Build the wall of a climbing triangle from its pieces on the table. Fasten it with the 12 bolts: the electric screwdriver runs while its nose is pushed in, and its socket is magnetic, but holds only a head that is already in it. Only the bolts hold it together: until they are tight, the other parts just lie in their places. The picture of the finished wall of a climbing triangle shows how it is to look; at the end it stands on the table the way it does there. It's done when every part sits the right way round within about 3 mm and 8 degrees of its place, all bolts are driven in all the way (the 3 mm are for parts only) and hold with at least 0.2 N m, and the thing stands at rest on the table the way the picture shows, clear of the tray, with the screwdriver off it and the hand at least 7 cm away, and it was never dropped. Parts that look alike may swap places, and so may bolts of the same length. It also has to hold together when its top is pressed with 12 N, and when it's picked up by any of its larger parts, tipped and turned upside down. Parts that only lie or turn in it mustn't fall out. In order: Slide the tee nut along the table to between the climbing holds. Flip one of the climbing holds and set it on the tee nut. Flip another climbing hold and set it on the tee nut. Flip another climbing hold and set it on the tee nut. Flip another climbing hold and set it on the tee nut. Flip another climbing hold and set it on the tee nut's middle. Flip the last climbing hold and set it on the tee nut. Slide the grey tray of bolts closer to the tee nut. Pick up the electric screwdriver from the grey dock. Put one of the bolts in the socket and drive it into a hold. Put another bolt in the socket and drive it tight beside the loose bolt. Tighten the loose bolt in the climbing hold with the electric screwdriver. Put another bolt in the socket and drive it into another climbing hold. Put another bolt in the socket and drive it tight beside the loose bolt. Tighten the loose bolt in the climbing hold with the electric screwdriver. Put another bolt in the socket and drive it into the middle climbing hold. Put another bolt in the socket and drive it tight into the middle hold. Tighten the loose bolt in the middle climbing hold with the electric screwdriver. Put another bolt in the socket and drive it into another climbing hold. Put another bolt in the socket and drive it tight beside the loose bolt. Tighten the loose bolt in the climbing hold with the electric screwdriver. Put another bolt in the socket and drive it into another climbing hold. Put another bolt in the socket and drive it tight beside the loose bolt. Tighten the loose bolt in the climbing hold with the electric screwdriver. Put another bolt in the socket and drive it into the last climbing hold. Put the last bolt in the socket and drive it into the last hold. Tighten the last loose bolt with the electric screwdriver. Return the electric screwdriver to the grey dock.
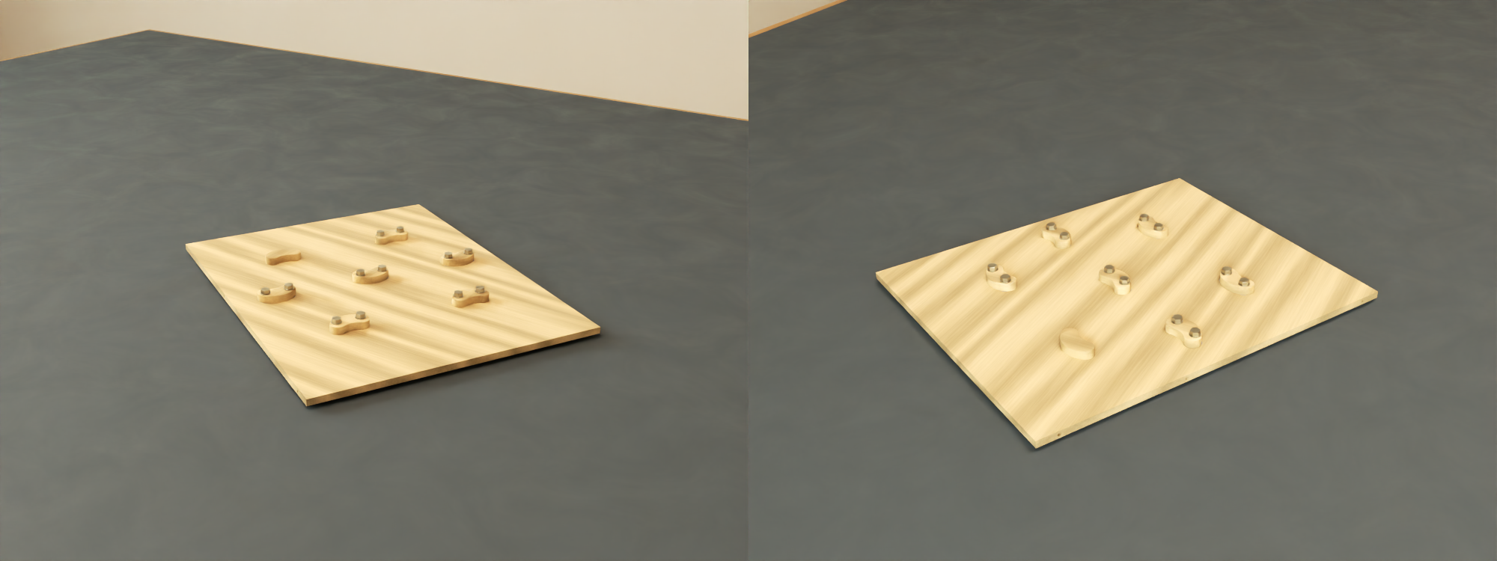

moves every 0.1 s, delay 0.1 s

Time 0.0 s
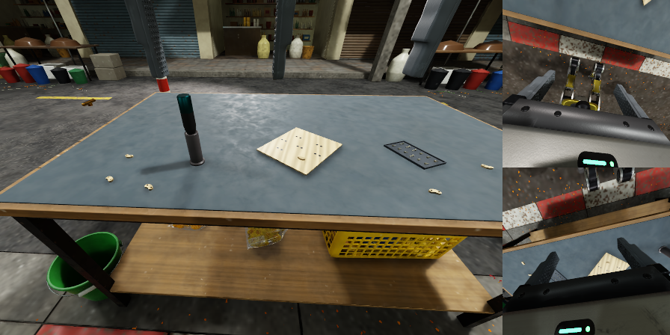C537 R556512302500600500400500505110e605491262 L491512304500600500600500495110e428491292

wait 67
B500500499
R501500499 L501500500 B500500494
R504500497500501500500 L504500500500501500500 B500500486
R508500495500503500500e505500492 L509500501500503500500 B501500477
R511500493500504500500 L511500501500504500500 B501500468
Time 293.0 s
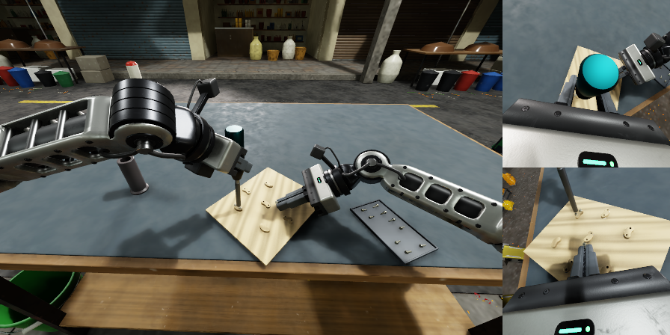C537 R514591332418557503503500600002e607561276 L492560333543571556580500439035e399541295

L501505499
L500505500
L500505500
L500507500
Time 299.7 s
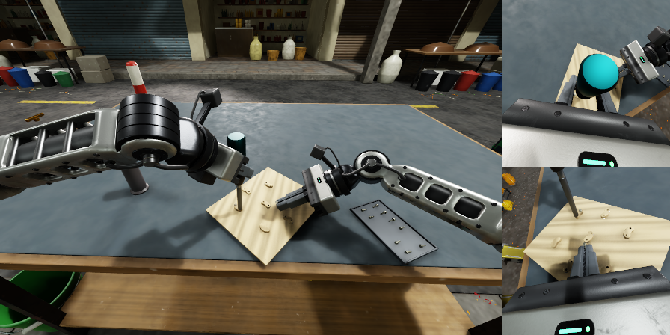C537 R514591332418557503504500600002e607561276 L493563333543570557580500439035e400542295

hold
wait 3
L500503500
L500501500
L500497500
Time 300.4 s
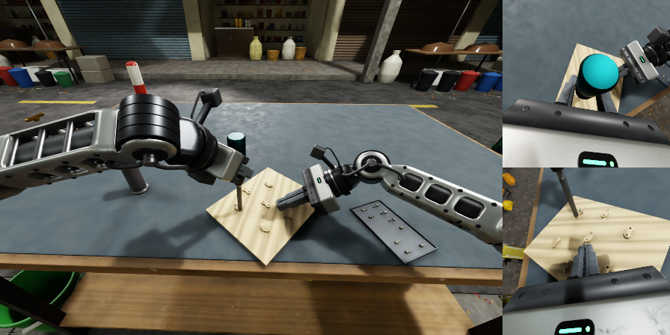C537 R514591332418557503504500600002e607561276 L493563333543570557580500439035e400542295

L500493500
R501502500 L500485500
R501499500500500500500 L503475500
R502492500500500501500 L513470501
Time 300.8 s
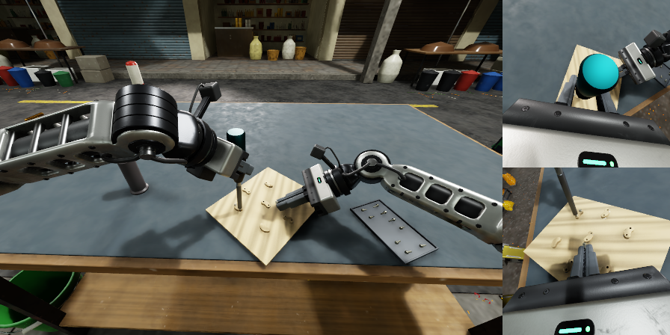C537 R514591332418557503503500600002e607561276 L493560332543570556580500439035e400540295

R504484500500500505500 L523465502
R509477501501500512500 L529461503
R513474502501500519500 L531461504
R516472504501500522500 L532462504
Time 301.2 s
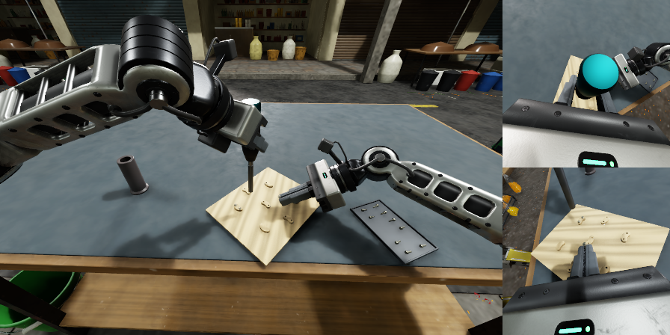C537 R516585332413550503503500600002e608562274 L501546333543571556580500439035e410532302

R516472503501500522500 L533464503
R515473503501500521500 L536469503
R513476502501500518500 L539477503
R510482502501500513500 L538491504
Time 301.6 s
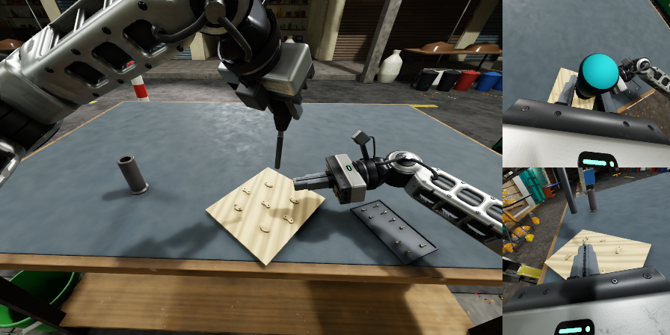C537 R523573333402520503504500600002e610567268 L516531335543571556580500439035e426521306

R507489501500500508500 L532501504
R503495500500500504500 L518506503
L505505501
L499503500
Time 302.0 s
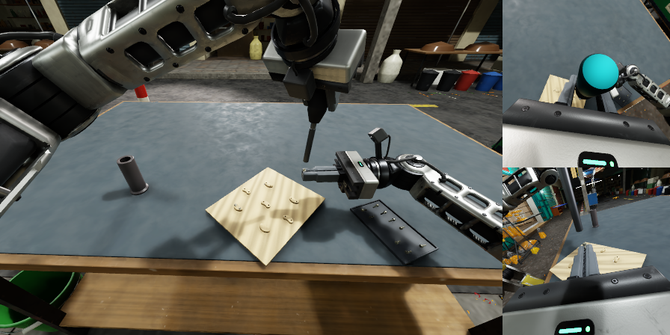C537 R526568334400507504504500600002e610569266 L529530337543571556580500439035e438518307

L499501500
hold
hold
hold
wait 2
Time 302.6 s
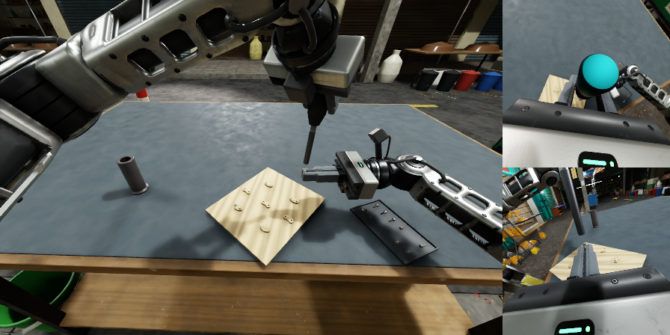C537 R526568334400507504504500600002e610569266 L529531337543571556580500439035e438519308

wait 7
L500500500
L500501500
L500504500
L500507499
L500508499
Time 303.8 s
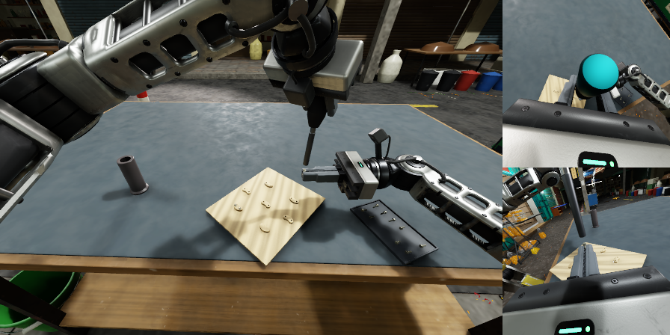C537 R526568334400507504504500600002e610569266 L529532337543571556580500439035e438519308

L500506499
L500505500
L500505500
L500506500
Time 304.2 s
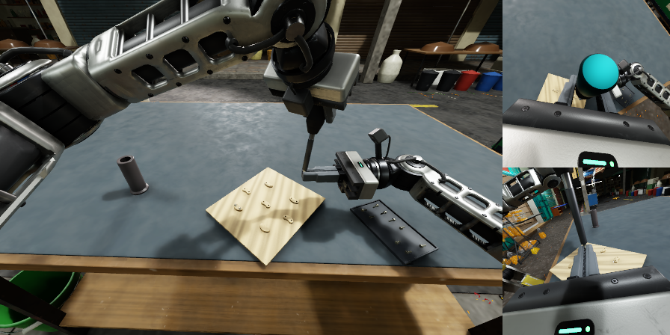C537 R526568334400507504504500600002e610569266 L529535337543571556580500439035e437521308

L500507500
L500507500
L500506500
hold
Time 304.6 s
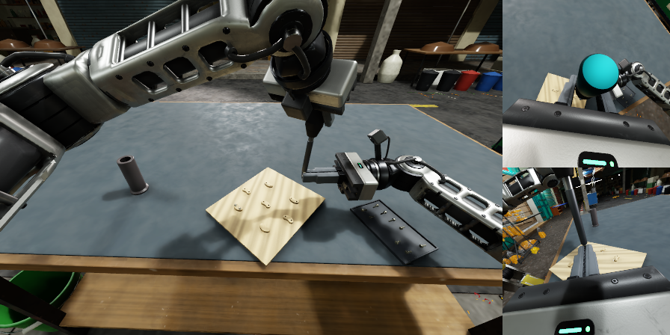C537 R526569334400507504504500600002e610569266 L529536337543570556580500439035e437522308

hold
L500503500
hold
hold
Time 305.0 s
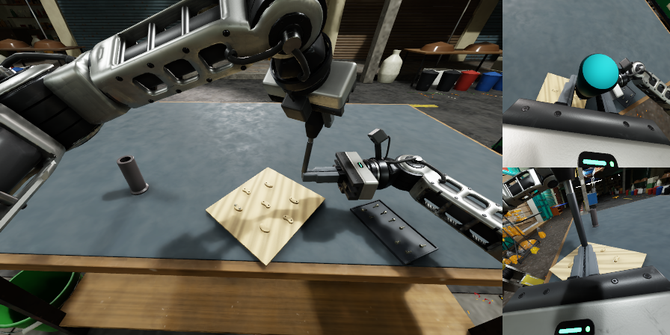C537 R526568334400507504504500600001e610569266 L529537337543570556580500439035e437522308

hold
L501501500
L501498500
L501497500
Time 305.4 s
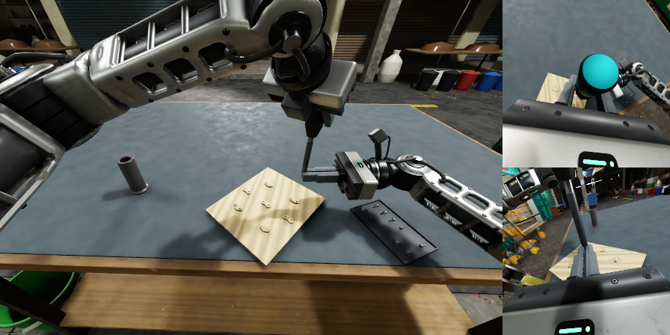C537 R526568334400507504504500600002e610569266 L529536337543571556580500439035e437522308

hold
hold
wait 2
R500500500500500501500
hold
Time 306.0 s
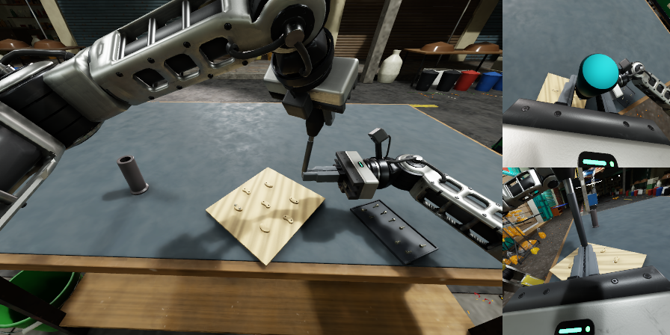C537 R526568334400507504504500600001e610569266 L529536337543571556580500439035e437521308

hold
hold
hold
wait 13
R500500500500500500510
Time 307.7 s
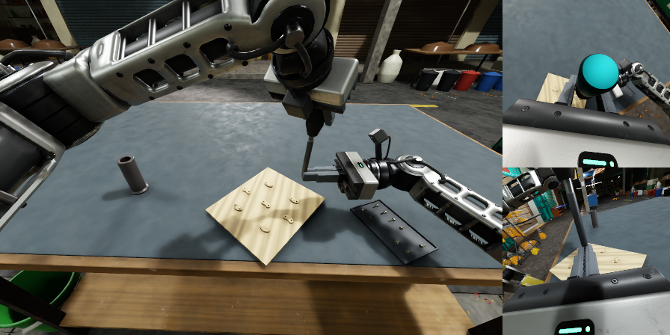C537 R526568334400506504504500600001e609569266 L529536337543571556580500439035e437521308

hold
hold
L499499500
hold
L500496500
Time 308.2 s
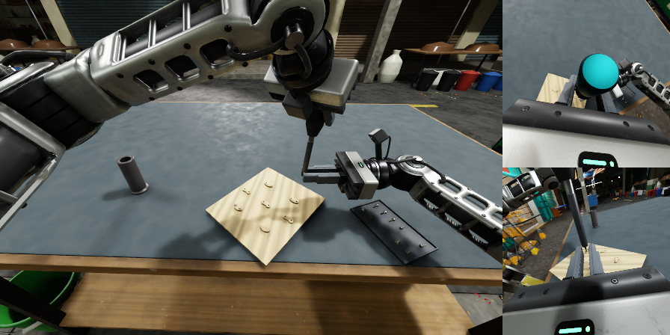C537 R526568334400506504504500600011e609569266 L529536337543571556580500439035e437521308

L500493499
L500489499
L500486500
R502499499 L498489501
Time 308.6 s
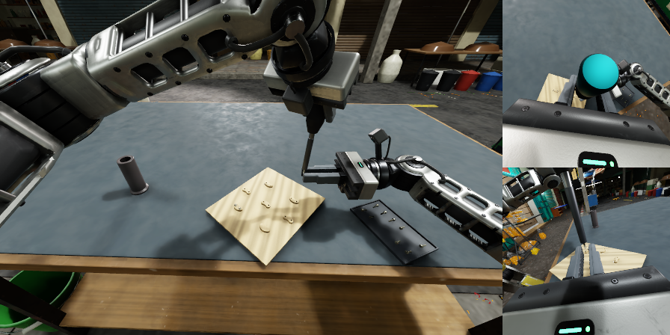C537 R526568334400506504504500600011e609569266 L529534337543571556580500439035e437520308

R506498499 L493497503
R514498499500500498500 L483508506
R523497499500500497497 L474516509
R530500495502499489508e516479492 L467520511
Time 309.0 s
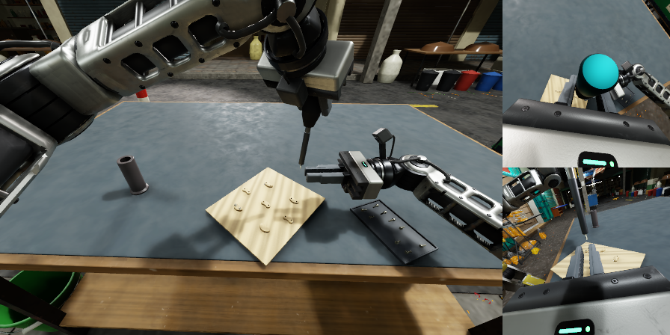C537 R529567334400507504504500600011e611568265 L525533338543571556580500439035e434520308

R536507491505499477500 L464522512
R539512488506498469500 L463523511
R539514487505497466497 L464524511
R539514488505496465500 L468524511
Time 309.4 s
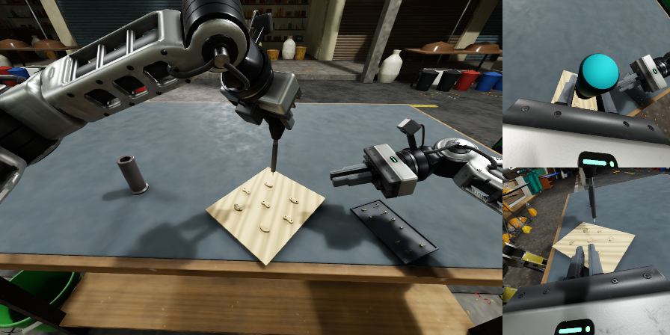C537 R544570330406535504501493600009e618557260 L511542343543570556579500439035e419528305

R540513489505495465505 L473524509
R540512489504494466500 L481523506
R541512488503493466500 L490521503
R541511488502493465500 L497516501
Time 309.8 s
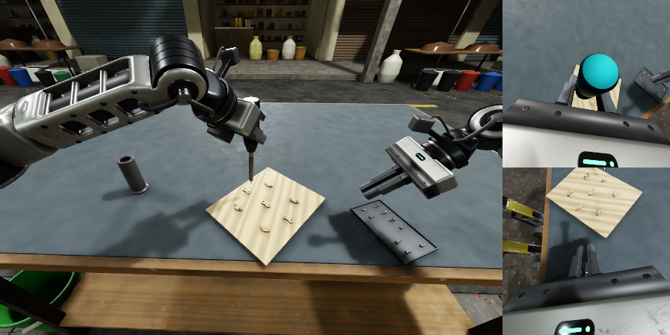C537 R561575326435576502489488599006e622547258 L499553347543570556579500439035e408535301

R541510487502492465500 L500510500
R539512487501492468500 L500505500
R536516489500493471500
R526520492499495479500
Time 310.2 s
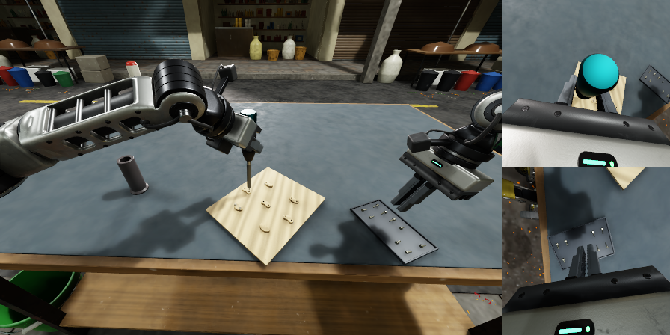C537 R579580320480598501474494596006e623543258 L498558347543571556580500439035e407538300

R513523496499497489500
R504521499500499496500
R500514500500500499500
R500507500
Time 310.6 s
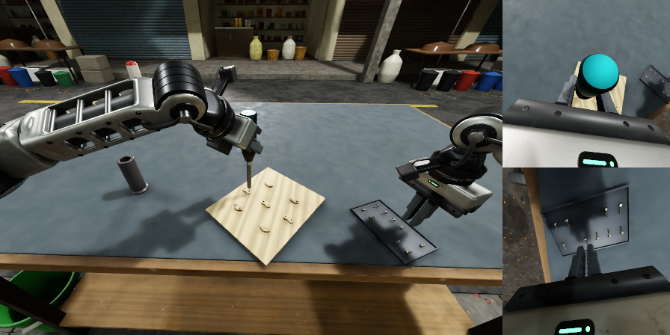C537 R586589319500600500469500595006e623544257 L498558347543571556580500439035e407538300

R500503500500500500500
hold
hold
hold
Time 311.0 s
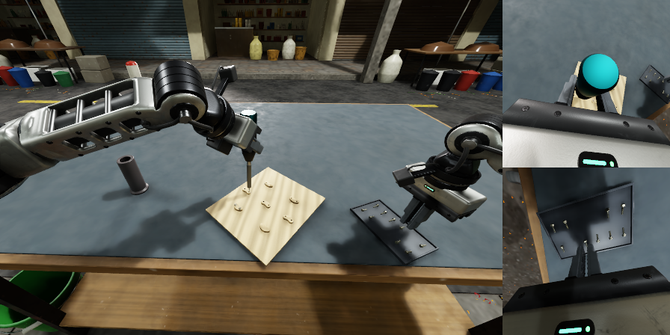C537 R586591318500600500469500595006e623545257 L498558347543571556580500439035e407538300

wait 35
R500502501
R500504501
R500505501
R500504501
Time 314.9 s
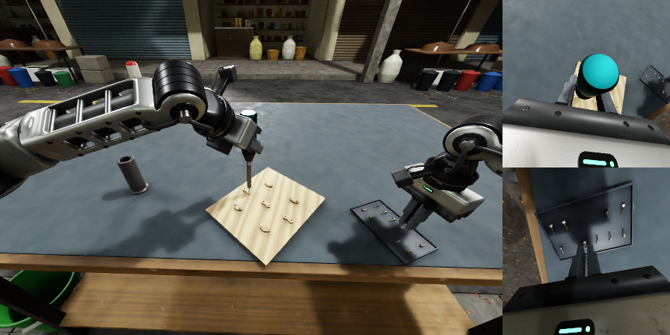C537 R586592319500600500469500595006e623545258 L498558347543571556580500439035e407538300

R500504501
R500505500
R500505499
R500505500
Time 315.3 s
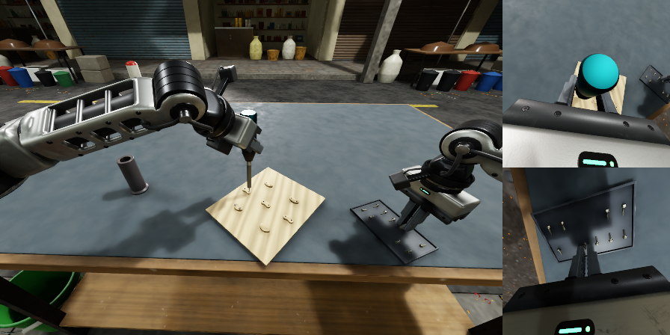C537 R586594319500600499469501595006e623546258 L498558347543571556580500439035e407538300

R500504500
R501505501
R500500500
hold
hold
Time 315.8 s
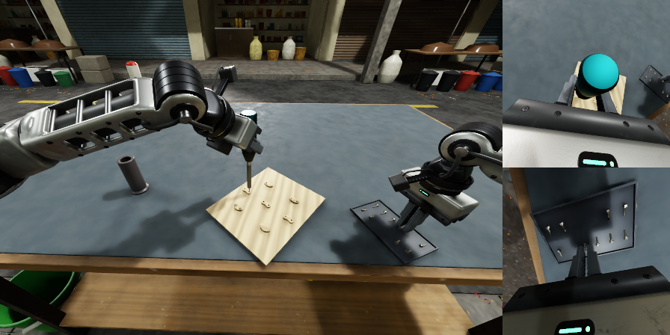C537 R587592319500600500470500595006e624544257 L500556348544571556579500439035e408536302

hold
hold
hold
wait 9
R500500500500500500497
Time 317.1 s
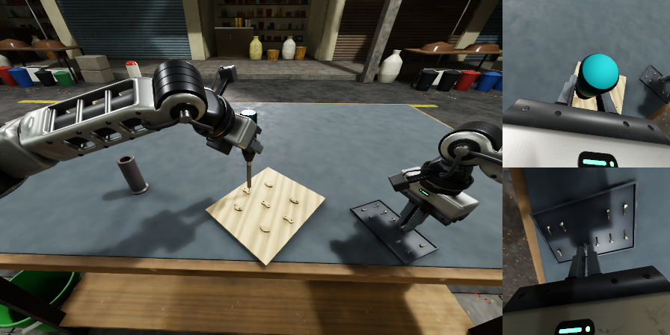C537 R586594319500600500469500595006e623546258 L498558347543571556580500439035e407538300

L500500500
L499501500
L499503500
L499505500
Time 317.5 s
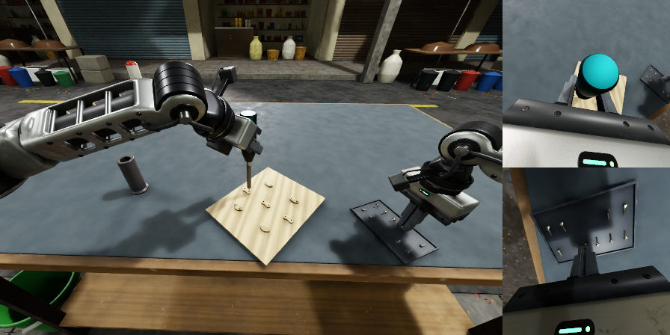C537 R586594319500600500469501595002e623546258 L498559347543571556580500439035e407538300

hold
L500501500
hold
hold
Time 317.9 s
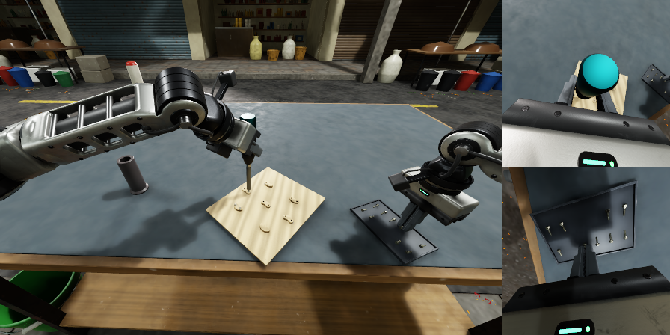C537 R586594319500600500469501595002e623546258 L498560347543571556580500439035e406539300

hold
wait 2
L500500499
L500502499
L500504499
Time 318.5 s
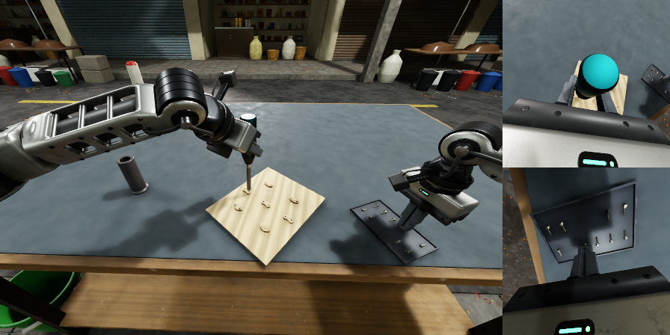C537 R586594319500600500469500595002e623546258 L498560347543571556579500439035e407539300

hold
hold
hold
hold
hold
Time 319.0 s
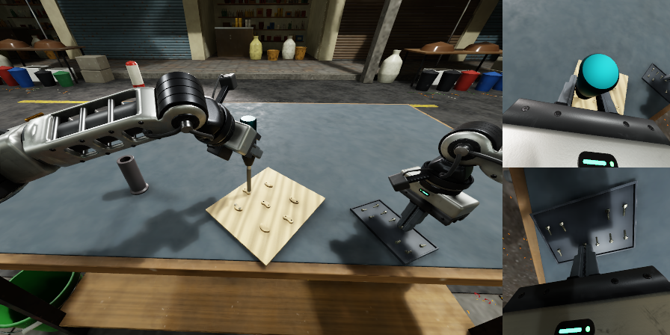C537 R586594319500600500469500595002e623546258 L498561347543570556580500439035e406540300

hold
L500498500
L500497501
hold
L500498501
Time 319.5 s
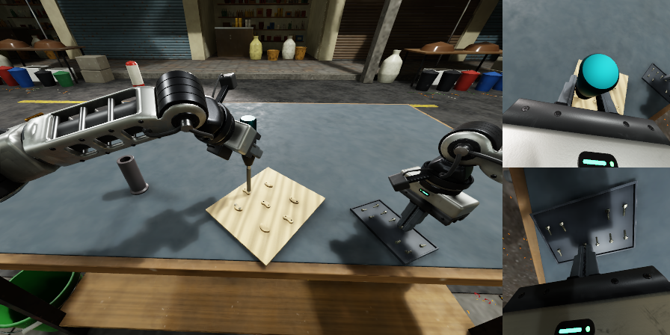C537 R586594319500600500469501595002e623546258 L498561347543571556580500439035e406539300

L500501501
L500502500
hold
hold
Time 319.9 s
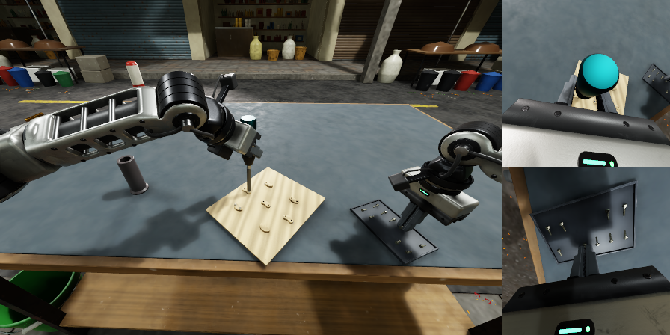C537 R586594319500600500469501595002e623546258 L498561348543571556579500439035e407540300

hold
hold
hold
hold
L500500500
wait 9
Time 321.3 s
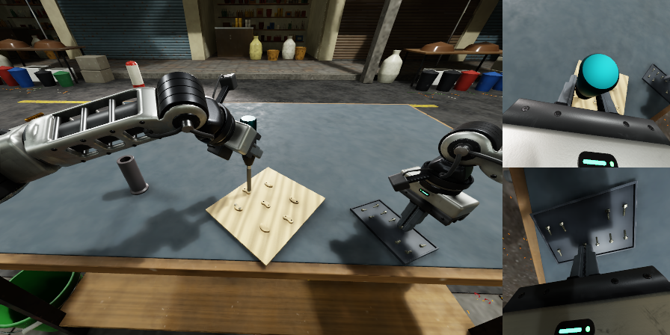C537 R586594319500600500469500595002e623546258 L498561348543570556580500439035e406540300

hold
hold
hold
hold
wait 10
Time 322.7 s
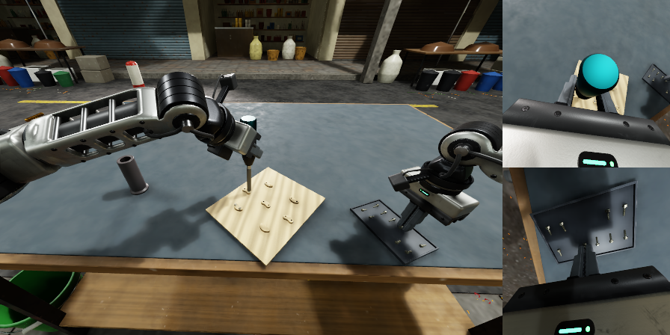C537 R586594319500600500469500595002e623546258 L498561348543570556580500439035e406540300

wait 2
R500499500 L500501500
R500495500 L500502499
R496489501500501501500 L500504499
R488484503500502505500 L500505500
R475484506500504511500 L500505500
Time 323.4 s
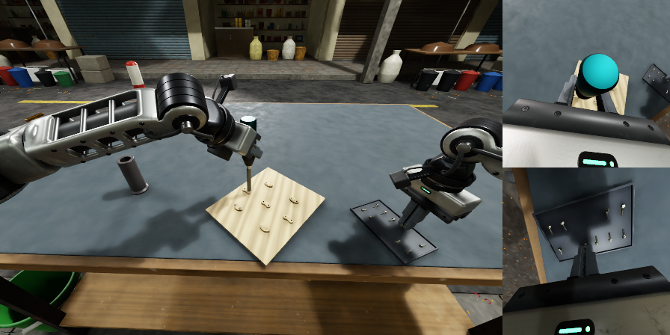C537 R585592319500600500469500595002e622546258 L498561347543570557580500439035e406540300

R460489509500506517500
R448494511500508522500
R444496511499509523500
R445495510498508524500
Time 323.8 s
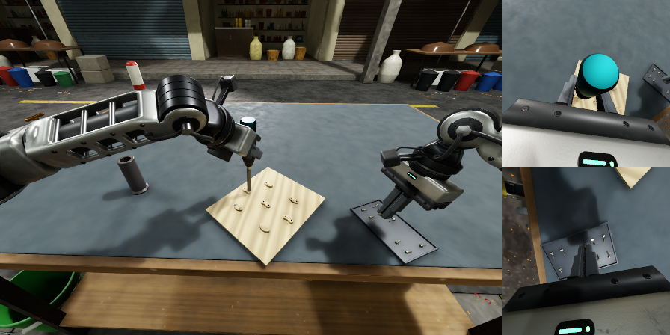C537 R569587323477597501478494597002e620547263 L498562348543570557580500439035e406540300

R445495511498508524500
R445495512497508524500 L500504501
R445494512496507524500
R445493512496507524500 L500505500
